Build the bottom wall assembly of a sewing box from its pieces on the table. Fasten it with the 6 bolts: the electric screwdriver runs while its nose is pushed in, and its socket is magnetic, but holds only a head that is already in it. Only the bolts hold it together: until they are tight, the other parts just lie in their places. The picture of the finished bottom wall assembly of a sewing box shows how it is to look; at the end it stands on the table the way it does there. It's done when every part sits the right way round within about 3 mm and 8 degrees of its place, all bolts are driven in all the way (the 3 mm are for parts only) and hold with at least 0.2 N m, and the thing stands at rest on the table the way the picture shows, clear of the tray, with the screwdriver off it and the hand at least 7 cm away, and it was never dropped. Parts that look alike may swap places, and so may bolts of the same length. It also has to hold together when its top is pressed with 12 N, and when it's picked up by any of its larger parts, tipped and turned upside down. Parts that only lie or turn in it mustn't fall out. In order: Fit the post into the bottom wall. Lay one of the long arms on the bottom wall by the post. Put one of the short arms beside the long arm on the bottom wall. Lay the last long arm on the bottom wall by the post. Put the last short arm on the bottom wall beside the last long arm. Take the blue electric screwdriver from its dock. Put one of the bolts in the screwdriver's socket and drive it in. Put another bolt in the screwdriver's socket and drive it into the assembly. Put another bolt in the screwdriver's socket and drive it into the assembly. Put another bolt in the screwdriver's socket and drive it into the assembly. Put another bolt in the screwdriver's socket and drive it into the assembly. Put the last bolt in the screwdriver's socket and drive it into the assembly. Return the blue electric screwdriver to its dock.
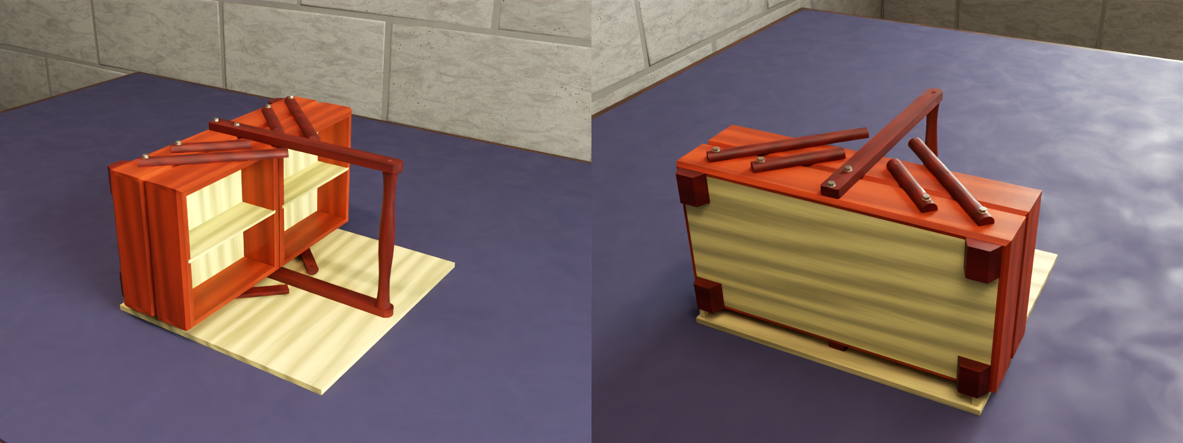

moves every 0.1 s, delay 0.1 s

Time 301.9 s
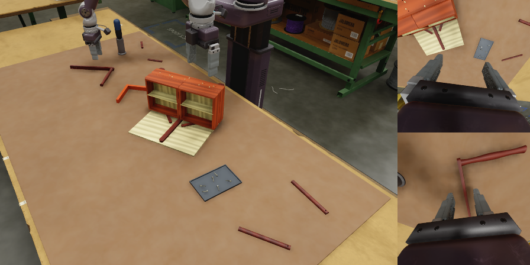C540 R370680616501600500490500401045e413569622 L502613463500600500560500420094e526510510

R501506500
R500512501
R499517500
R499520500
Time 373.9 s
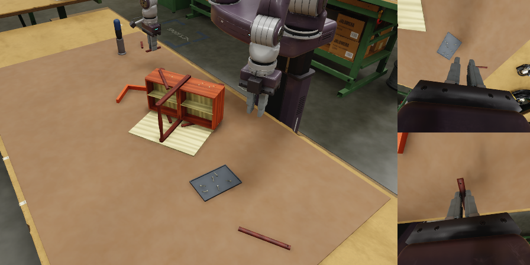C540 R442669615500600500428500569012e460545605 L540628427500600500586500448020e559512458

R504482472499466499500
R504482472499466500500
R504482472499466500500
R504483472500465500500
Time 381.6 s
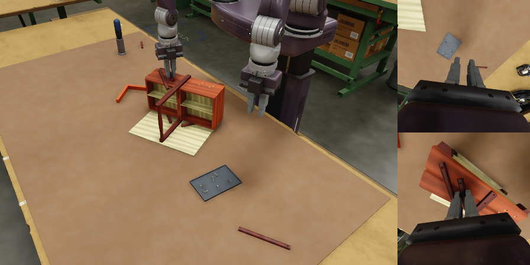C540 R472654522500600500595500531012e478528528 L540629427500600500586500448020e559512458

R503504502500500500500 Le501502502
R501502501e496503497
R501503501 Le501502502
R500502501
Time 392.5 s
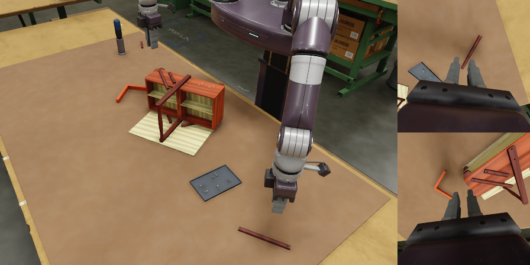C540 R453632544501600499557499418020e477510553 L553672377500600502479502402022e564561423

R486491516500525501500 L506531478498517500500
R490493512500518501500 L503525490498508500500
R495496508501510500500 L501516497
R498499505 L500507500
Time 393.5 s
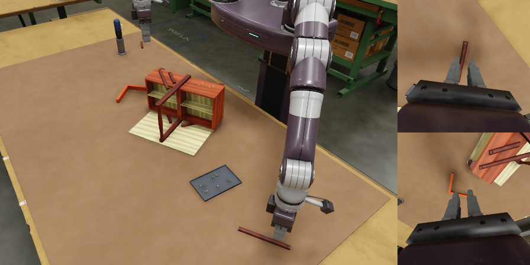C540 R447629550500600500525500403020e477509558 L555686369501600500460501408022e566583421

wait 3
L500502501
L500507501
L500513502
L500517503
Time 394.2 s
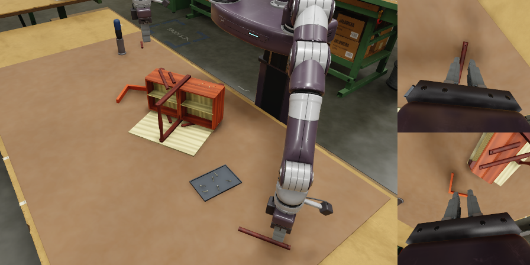C540 R447629550500600500525500403020e477509558 L555688369501600501460501408022e566585421

L499518503
L499516502499500501500
L500512502
L501509501
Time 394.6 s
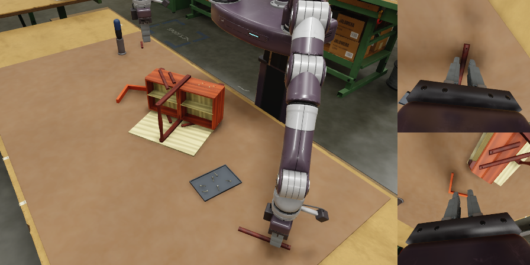C540 R447629549500600500525500403020e477509558 L554696370500600500460500408022e566596423

L501507501
L500505501
L500502501
hold
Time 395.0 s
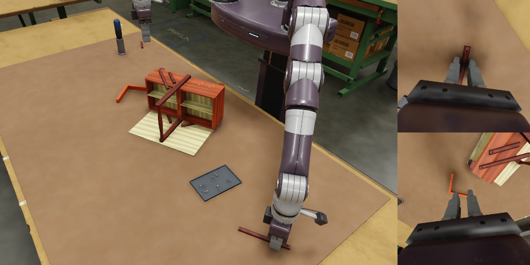C540 R447629550500600500525500403020e477509558 L555699370500600500460500408022e567600424

hold
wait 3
L500500501
hold
hold
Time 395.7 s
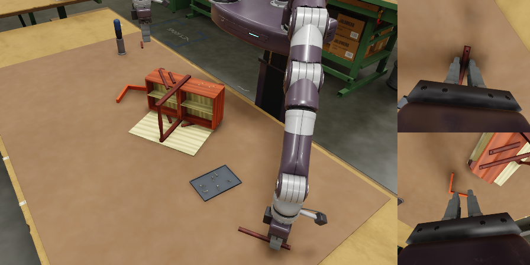C540 R447629550500600500525500403020e477509558 L555699370500600500460500408022e567600424

hold
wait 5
L500498502
L501497502
hold
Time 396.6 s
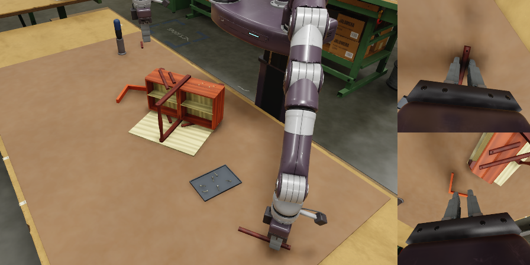C540 R447629550500600500525500403020e477509558 L554699370500600500460500408022e567600424

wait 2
L500498501
hold
L500499501500500500497
L500499501500500500496
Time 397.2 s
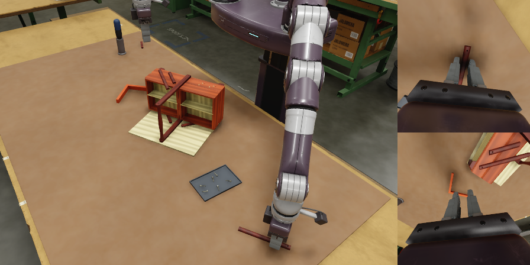C540 R447629550500600500525500403020e477509558 L555698370500600500460500408022e566599424

hold
L501499502500500500497
hold
L501498501500500500497
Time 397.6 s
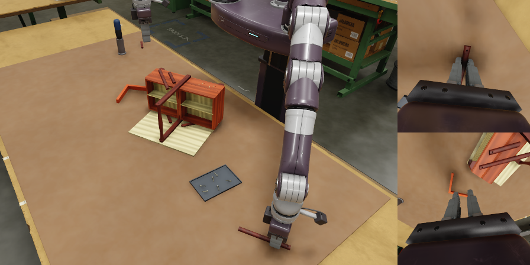C540 R447629550500600500525500403020e477509558 L555698370500600500460500408015e567599424

L500498501
L500499501500500500497
hold
hold
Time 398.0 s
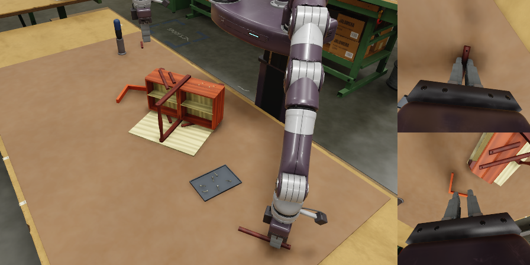C540 R447629550500600500525500403020e477509558 L555698370500600500460500408013e567600424

L500498501499500500496
L500498501500500500508
L501498502500500500500
hold
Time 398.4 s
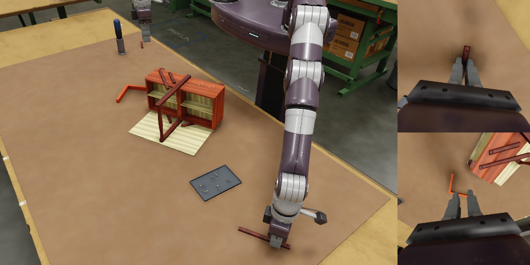C540 R447629550500600500525500403020e477509558 L554698370500600500460500408013e566599424

hold
L500499501
hold
hold
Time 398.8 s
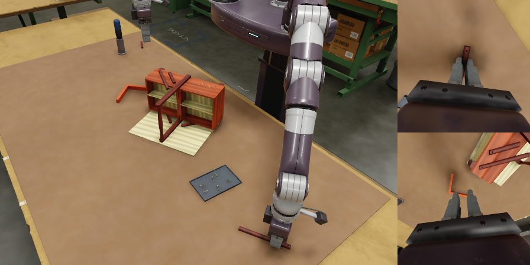C540 R447629550500600500525500403020e477509558 L555698370500600500460500408013e566599424

hold
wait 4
L500497501500500500490
L500487500
L501475500
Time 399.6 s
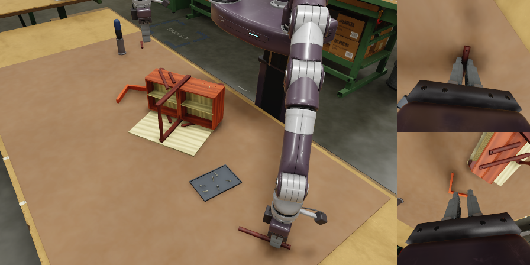C540 R447629549500600500525500403020e477509558 L554698370500600500460500408013e566596423

L502462502
L502453503
L501448502
L500447501
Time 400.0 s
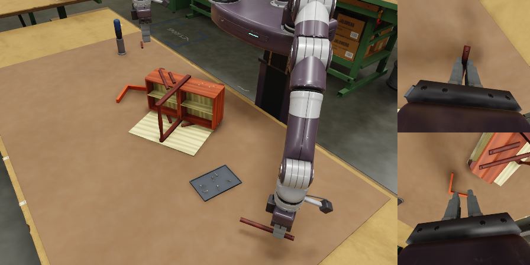C540 R447629549500600500525500403020e477509558 L555684370500600499460499408013e566580421

L499446501
L499446501
L499447501
L500448501
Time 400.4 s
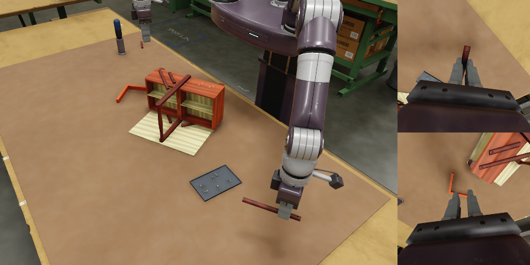C540 R447629549500600500525500403020e477509558 L554659369500600499460499408013e566554422

L500450502
L501454502
L501466502
L501479502
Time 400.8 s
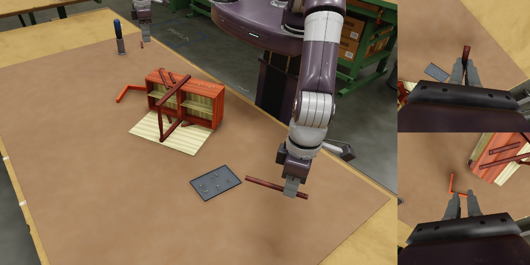C540 R447629550500600500525500403020e477509558 L554641370500600499460499408013e567543425

L500490501
L500496500
hold
hold
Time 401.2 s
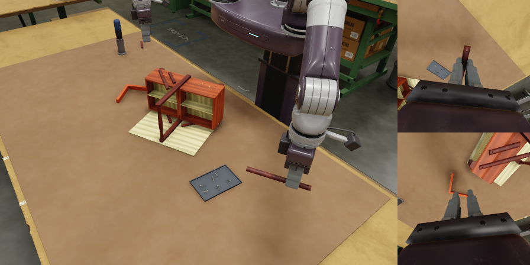C540 R447629549500600500525500403020e477509558 L554636370500600500460500408013e567540426

hold
B499497500
B496490500
B491480500
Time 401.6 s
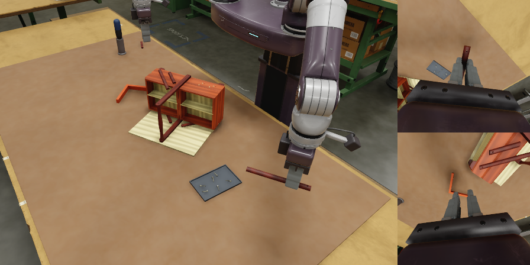C540 R447629550500600500525500403020e477509559 L554636370500600500460500408013e567540427

B487470500
B483460500
B480452500
B478446500
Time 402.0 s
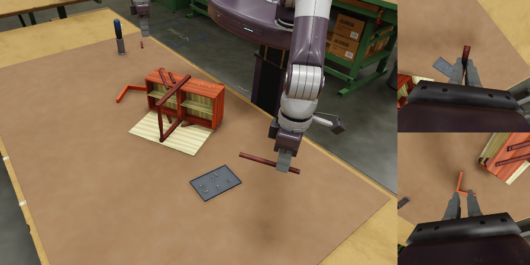C540 R443629568500600500525500403020e472509577 L550636389500600500460500408013e562539445

B476442500
B474439499
B473438499
B474438500
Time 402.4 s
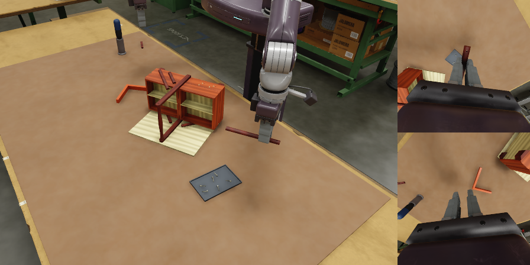C540 R436629596500600500525500403020e465509604 L543636415500600500460500409013e555540472

B475441500
B477445500
B479451500
B483458500
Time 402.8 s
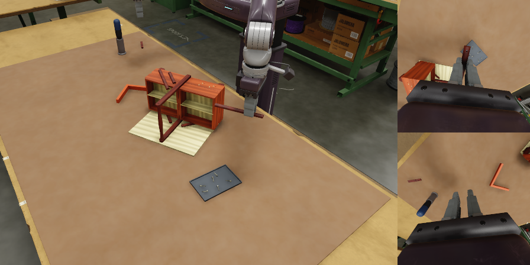C540 R429629621500600500525500403020e459509629 L536635441500600500460500409013e549540497

B486467499
B490477500
B494487500
hold
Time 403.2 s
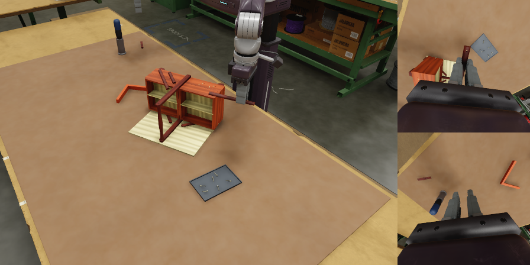C540 R426629632500600500525500403020e456509639 L533635452500600500460500409013e546540507

hold
hold
hold
hold
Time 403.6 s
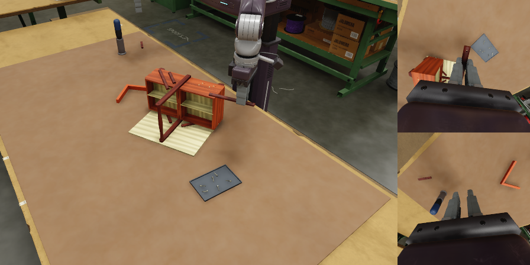C540 R427629632500600500525500403020e456509641 L533636452500600500459500409013e546540509

hold
hold
hold
hold
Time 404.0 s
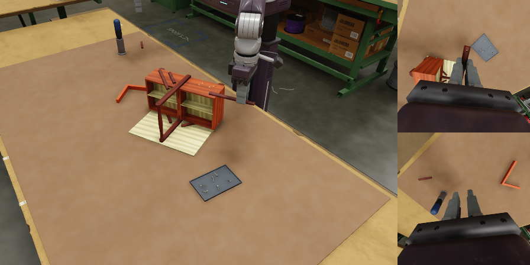C540 R427629632500600500525500403020e456509641 L533636452500600500460500409013e546540509

hold
hold
L500499504500499500500
L498500509500497500500
L494502516500493500500
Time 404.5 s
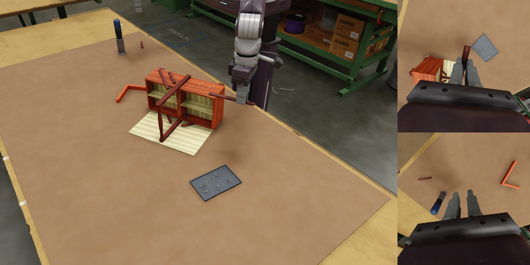C540 R427629632500600500525500403020e456509641 L533636453500600500461500408013e546539509

L488504526500488500500
L484505534500485500500
L482506540500482500500
L481507543501481500500
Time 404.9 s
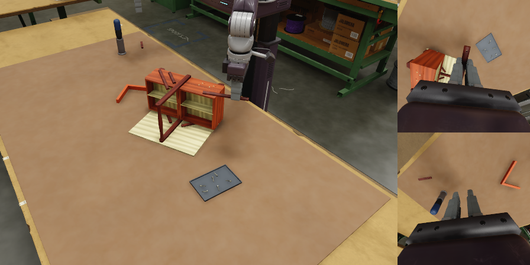C540 R427629632500600500525500403020e456509641 L529638462500600499475500403013e543535513

L480507544501482500500
L480507544501482501500
L480507543500482501500
L480508543501483500500
